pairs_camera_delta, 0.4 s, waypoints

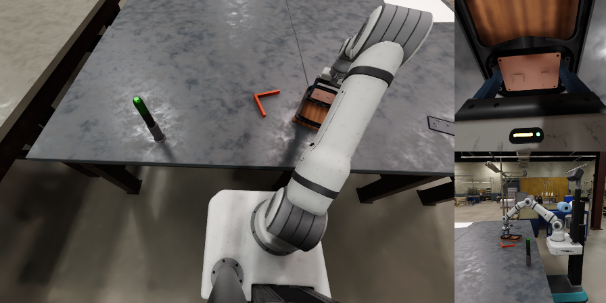R 456 -266 855, 2 45 90, -88 -41 22, 102. Base. Camera 658, 0 -48 -88

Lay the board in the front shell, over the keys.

position x=+0 y=+1 z=+3 grip=-6 | base forward=+0 left=+0 turn_left=+0.0
